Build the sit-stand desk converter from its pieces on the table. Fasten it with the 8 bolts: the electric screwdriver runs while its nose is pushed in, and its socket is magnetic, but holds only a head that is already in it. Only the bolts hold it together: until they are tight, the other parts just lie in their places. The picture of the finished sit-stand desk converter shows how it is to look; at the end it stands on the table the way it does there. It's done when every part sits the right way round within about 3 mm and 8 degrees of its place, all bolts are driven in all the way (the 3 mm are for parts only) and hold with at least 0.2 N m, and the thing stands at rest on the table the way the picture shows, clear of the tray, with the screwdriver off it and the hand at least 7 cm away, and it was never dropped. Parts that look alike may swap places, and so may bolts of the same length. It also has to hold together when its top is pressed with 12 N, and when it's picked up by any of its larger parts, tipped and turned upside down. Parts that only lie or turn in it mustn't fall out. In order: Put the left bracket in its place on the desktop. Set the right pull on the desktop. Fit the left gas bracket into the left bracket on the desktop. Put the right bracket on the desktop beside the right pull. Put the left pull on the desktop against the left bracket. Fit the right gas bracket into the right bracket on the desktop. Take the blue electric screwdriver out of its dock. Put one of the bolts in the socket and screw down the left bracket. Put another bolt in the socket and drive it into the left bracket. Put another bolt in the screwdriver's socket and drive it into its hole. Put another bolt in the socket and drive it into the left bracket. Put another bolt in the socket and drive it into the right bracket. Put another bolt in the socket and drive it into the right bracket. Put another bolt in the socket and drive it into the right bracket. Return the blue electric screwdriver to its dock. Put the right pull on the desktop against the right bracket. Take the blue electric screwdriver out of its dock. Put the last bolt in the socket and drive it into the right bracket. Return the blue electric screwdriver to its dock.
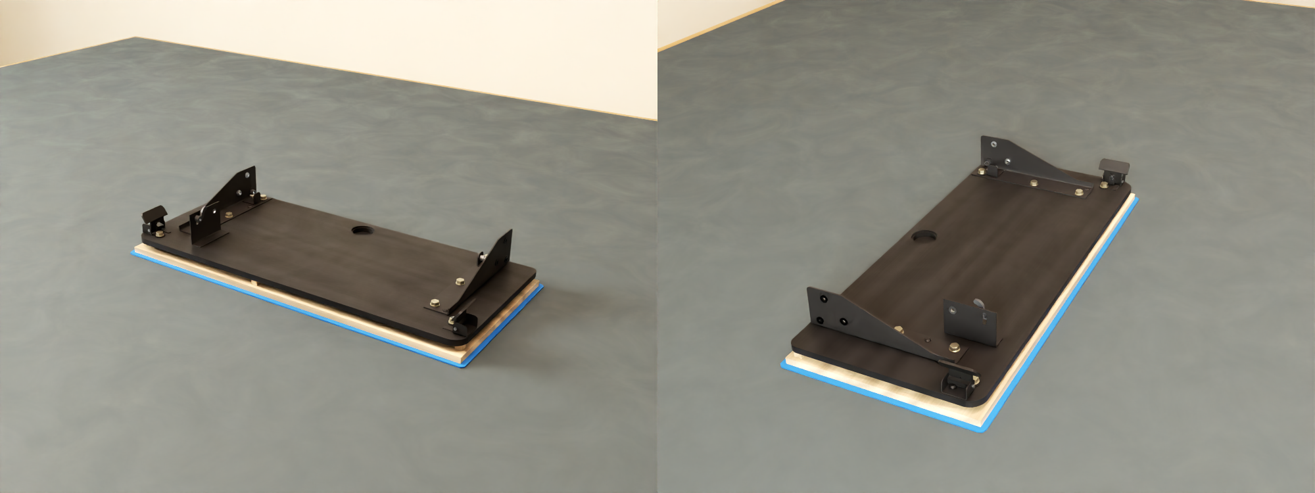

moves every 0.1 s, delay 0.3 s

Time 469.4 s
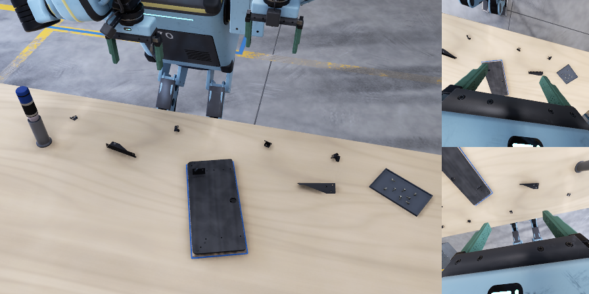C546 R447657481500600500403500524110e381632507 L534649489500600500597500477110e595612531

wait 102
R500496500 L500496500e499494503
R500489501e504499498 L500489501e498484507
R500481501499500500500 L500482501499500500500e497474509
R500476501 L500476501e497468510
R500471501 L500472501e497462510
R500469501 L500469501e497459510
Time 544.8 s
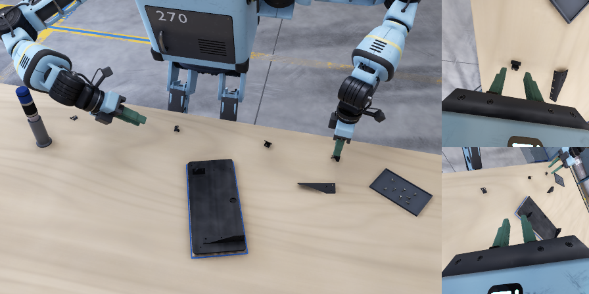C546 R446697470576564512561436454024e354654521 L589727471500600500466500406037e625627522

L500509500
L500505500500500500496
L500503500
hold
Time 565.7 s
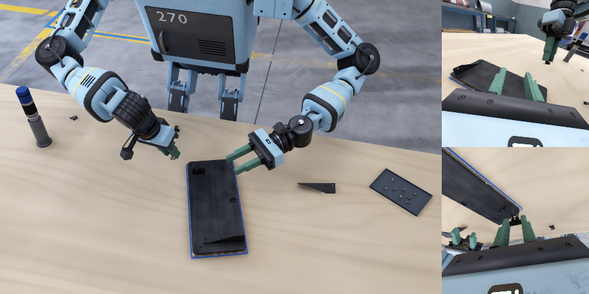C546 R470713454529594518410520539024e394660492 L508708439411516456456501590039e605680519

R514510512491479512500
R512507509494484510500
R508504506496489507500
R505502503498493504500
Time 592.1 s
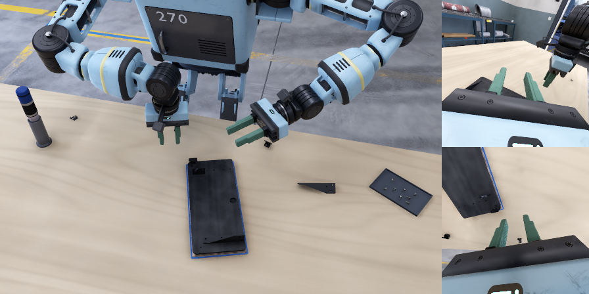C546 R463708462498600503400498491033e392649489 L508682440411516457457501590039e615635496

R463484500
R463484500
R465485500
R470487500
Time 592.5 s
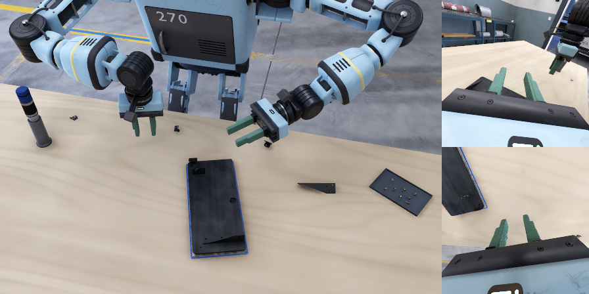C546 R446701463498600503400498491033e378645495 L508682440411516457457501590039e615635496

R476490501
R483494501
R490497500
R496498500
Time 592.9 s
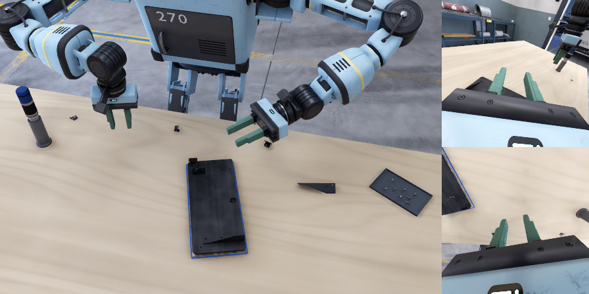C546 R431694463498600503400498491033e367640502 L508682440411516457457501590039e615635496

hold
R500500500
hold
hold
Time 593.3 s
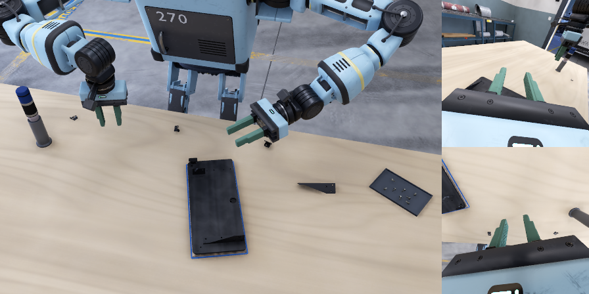C546 R426693463498600503400498491033e363639505 L508682440411516457457501590039e615635496

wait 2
L499499499500499501500
L498498499500499502500
L496496498501500502500
L495494497501499503500
L493493496501499504500
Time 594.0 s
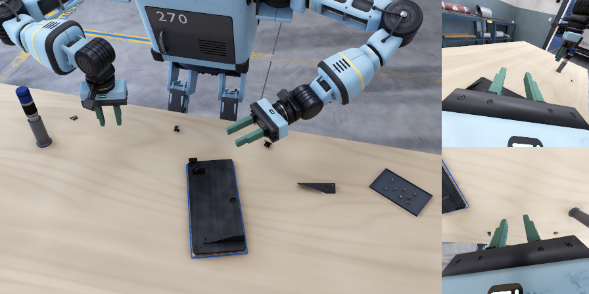C546 R426693463498600503400498491033e363639505 L507682439411515456456501590039e615635496

L492493495502499505500
L490491494502498505500e494499489
L490490493502497506500
L489489492502497507500
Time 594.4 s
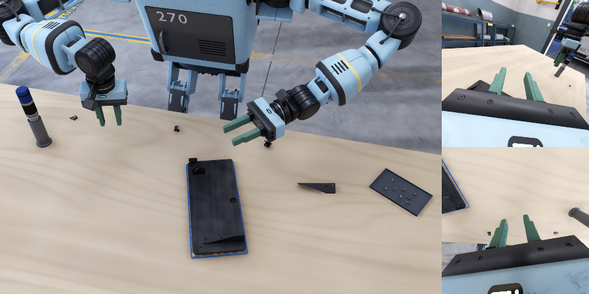C546 R426693463498600503400498491033e363639505 L504679438411511456455496589039e613636493

L488488490503497507500
L487489489504496507500e490499486
L488489488504495507500
L487489487504494507500
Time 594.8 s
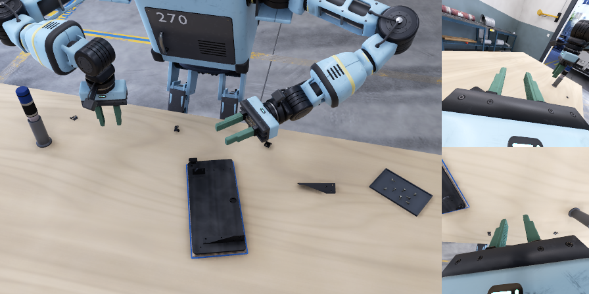C546 R426692463498600503400498491033e363639504 L499674434412504452452488587039e610636488

L487492487505494507500e487499483
L487492486506493506500
L487493485506492505500
L487496486507492504500
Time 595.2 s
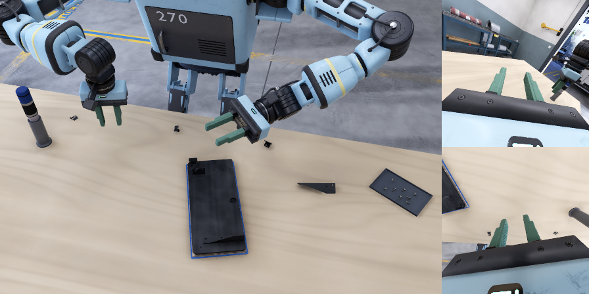C546 R426693463498600503400498491033e363639505 L494669429417498445447476581039e605636481

L488499486508491503500
L488502486508490502500
L488505487509490500500
L488509489510490498500
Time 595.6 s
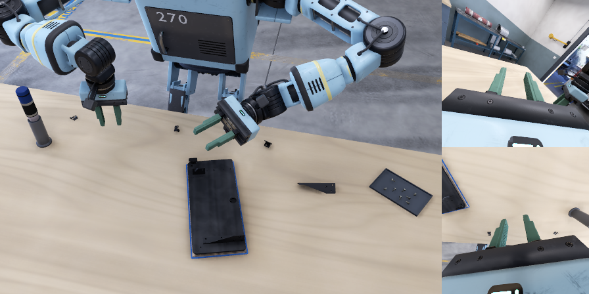C546 R426692463498600503400498491033e363639504 L489667423423499436440466573039e600636476

L488512491510490496500
L489515494510491495500
L490518497511491493500
L490520501512491491500e476496487
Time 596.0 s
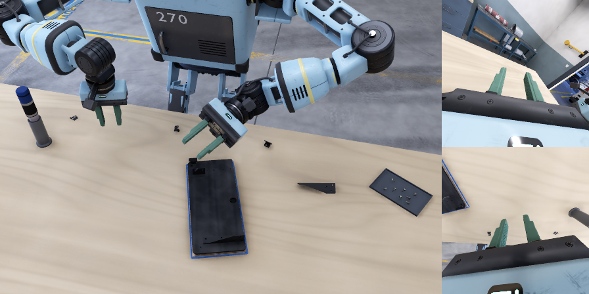C546 R426693463498600503400498491033e363639504 L483670418434510426430457557039e591635468

L491521505512492490500
L493524508513493488500
L495525512513494486500e475495488
L496523516513495485500
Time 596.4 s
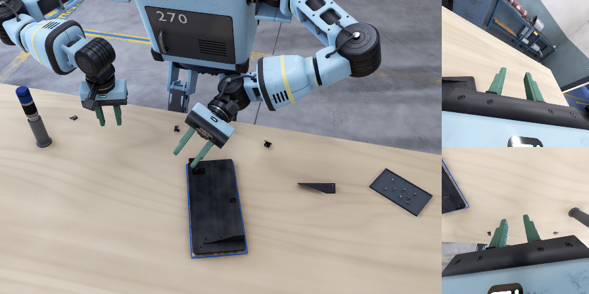C546 R426692463498600503400498491033e363639505 L478678417446529421419458540039e580633462

L497523520513496484500
L499521522513497483500e474494493
L502521525513498482500
L503519527513499482500
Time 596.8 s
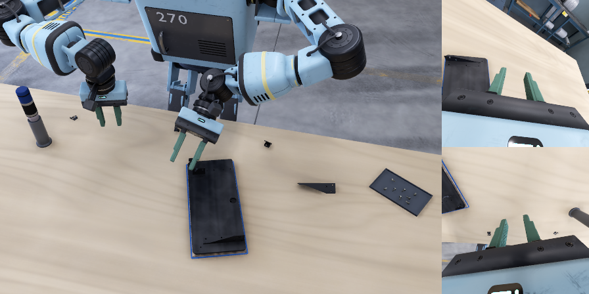C546 R426693463498600503400498491033e363640504 L476689423462554425408471526039e569630457

L505517529512500482500
L507514530512501482500
L508511531512502482500
L508508531512502482500
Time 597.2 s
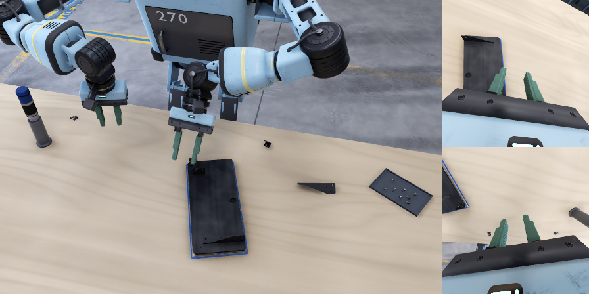C546 R426693463498600503400498491033e363639505 L477698434481575437402492520039e558627454

L509506530511502482500
L510503528511503484500
L510501527511503485500
L510500526510503485500
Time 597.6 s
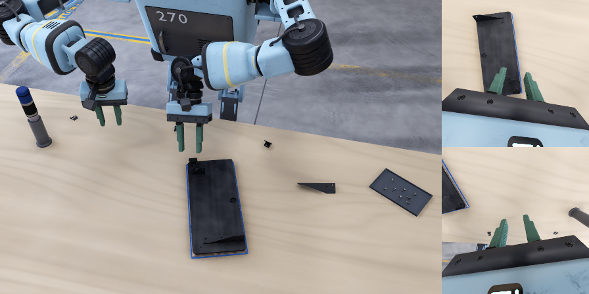C546 R426693463498600503400498491033e363639505 L481702449505588453405519524039e546624452

L510499524509503486500
L509497521508503488500e486495501
L508496519507503489500
L508496517506503490500
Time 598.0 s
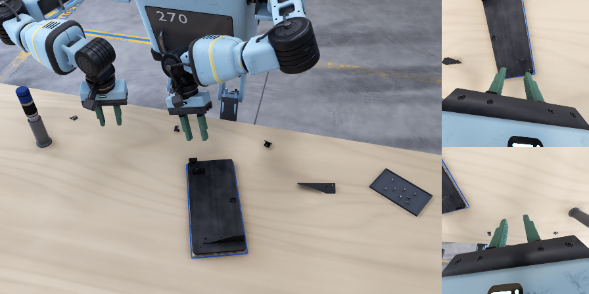C546 R426693463498600503400498491033e363639505 L485703460521591465411533532039e541623452

L507497514506503492500
L506497511505502493500e492496501
L504497509504501495500
L502498507502501496500
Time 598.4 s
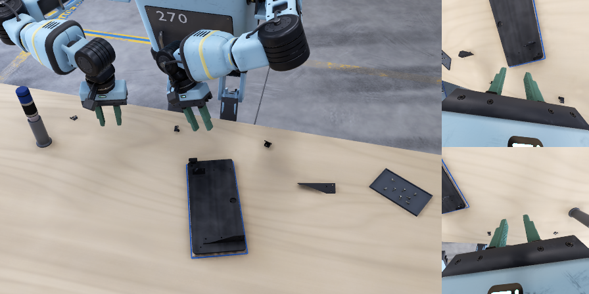C546 R426693463498600503400498491033e363639505 L489701468534590473419543540039e535622453

L502499504501501498500
L501500501501500499500
L500500500
hold
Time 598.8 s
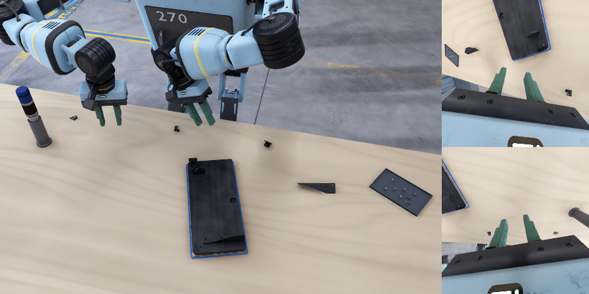C546 R426693463498600503400498491033e363639505 L490700471540588476423547544039e532621453

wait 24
L500500501500500500506
L498502503
L494505507
L489510513
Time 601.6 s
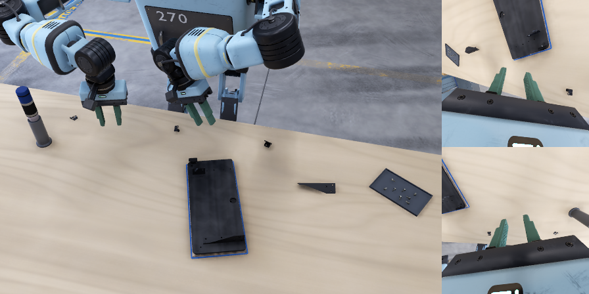C546 R426693463498600503400498491033e363639505 L491700471541588477424547544039e532621453

L484514518
L479519525
L476522530
L474522531
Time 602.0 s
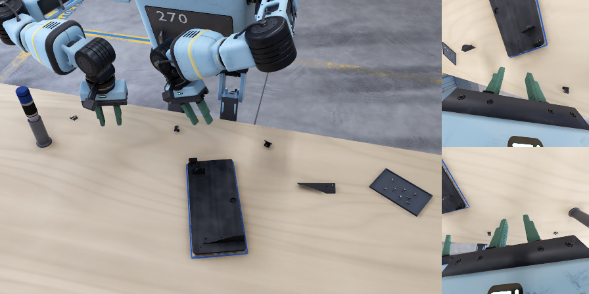C546 R426693463498600503400498491033e363639505 L486704477541588477424547544045e525625454

L473521530
L474521529e464519517
L476521527
L479517523
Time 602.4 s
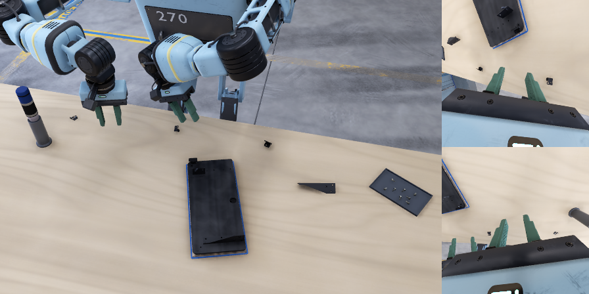C546 R426693463498600503400498491033e363639505 L475713490541588476424547544045e509635460

L483513518
L490510511
L495507506
L498504503
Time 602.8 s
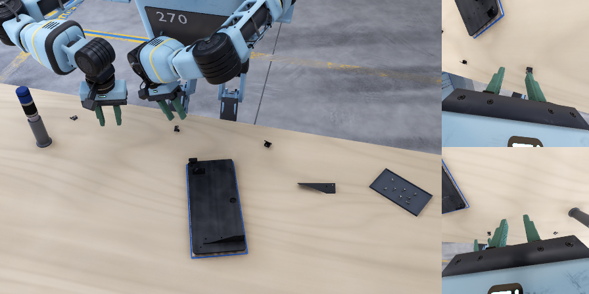C546 R426692463498600503400498491033e363639504 L466720500541588476424547544045e499641466

L499501501
hold
hold
hold
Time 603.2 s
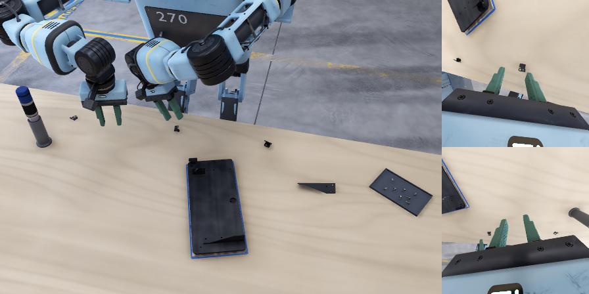C546 R426692463498600503400498491033e363639504 L464723502541588477424547544045e495644469

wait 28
L500501500500500500496
L500504499
L500508499500499500496
L500512499
L501514499500499500496
L501515499
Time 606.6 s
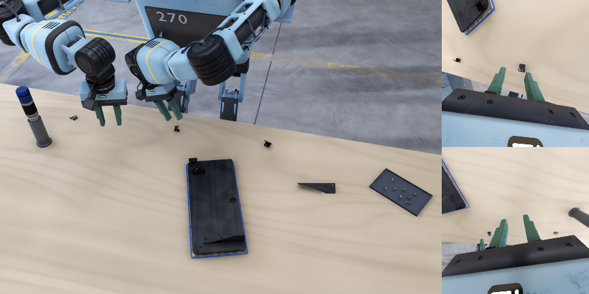C546 R426693463498600503400498491033e363639505 L464724502541588476424547544041e495644469

L500512500500499501496e504514502
L500508501e506515501
hold
hold
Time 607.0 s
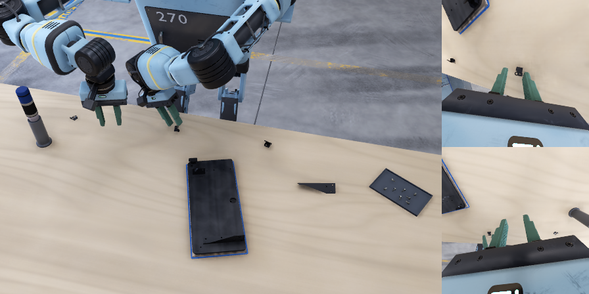C546 R426693463498600503400498491033e363639505 L464730501541588477423547543032e495648469

L499500499
hold
L500500500
hold
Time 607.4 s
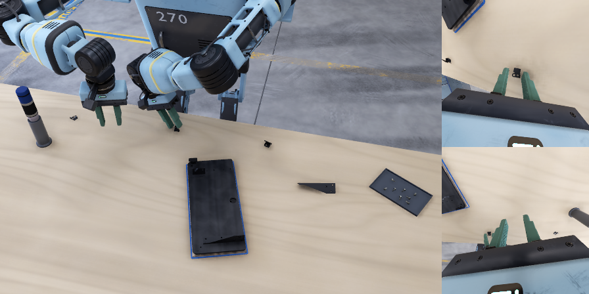C546 R426693463498600503400498491033e363639505 L464732502541588477422547542028e497652470

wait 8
L500500500500500500496
L500501500
L501502500
L501503500
L500502500
